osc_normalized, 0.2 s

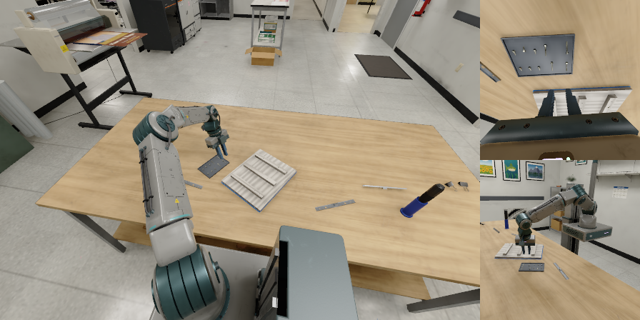R 143 -596 86, -29 17 -94, -49 -87 0, 22. Base. Head -80 47. Camera -61 71 785, 12 -67 -73, -98 -17 0

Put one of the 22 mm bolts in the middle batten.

[0.000, 0.000, 0.000, 0.000, 0.000, 0.000, 0.60, 0.169, 0.000, -0.002, 0.000, 0.000]
